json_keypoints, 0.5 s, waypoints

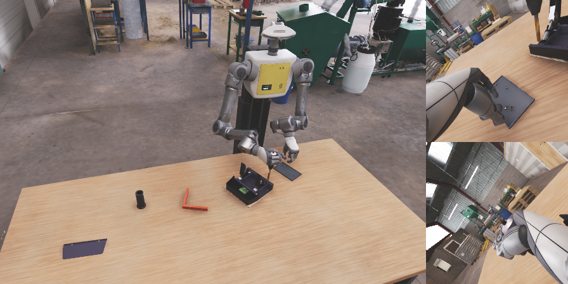R 694 -172 987, 34 94 2, 94 -34 3, 0, tips 22 61 116, 21 38 76, 6 37 76, -10 33 70. L 538 -48 814, 1 -8 -100, -99 -13 0, 7, tips 17 -34 122, 19 -67 123, 7 -47 80, -11 -43 71. Base. Camera 1684 -879 1892, -78 24 -58, 27 96 4
{"right": {"points": [653.7, -285.0, 984.5, 684.9, -168.7, 986.4, 703.8, -175.5, 986.9], "thumb": [22.0, 61.4, 116.3], "index": [21.0, 38.4, 76.4], "middle": [6.2, 37.1, 75.8], "ring": [-9.8, 33.4, 69.7]}, "left": {"points": [537.0, -37.6, 934.0, 525.1, -49.4, 814.4, 551.8, -45.7, 814.4], "thumb": [17.0, -34.2, 122.2], "index": [18.6, -67.5, 123.4], "middle": [6.8, -47.2, 79.8], "ring": [-10.6, -43.3, 71.3]}, "base": [0.0, 0.0, 0.000]}

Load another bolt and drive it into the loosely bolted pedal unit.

{"right": {"points": [653.5, -284.4, 980.8, 684.7, -168.1, 981.7, 703.5, -174.9, 982.2], "thumb": [23.2, 68.7, 111.9], "index": [22.1, 46.4, 60.4], "middle": [6.0, 46.0, 63.2], "ring": [-11.0, 44.4, 59.1]}, "left": {"points": [536.9, -37.5, 934.1, 525.1, -49.2, 814.5, 551.6, -45.6, 814.6], "thumb": [16.9, -34.8, 122.2], "index": [18.6, -67.3, 123.3], "middle": [6.7, -46.5, 80.4], "ring": [-10.6, -43.3, 71.4]}, "base": [0.0, 0.1, 0.000]}
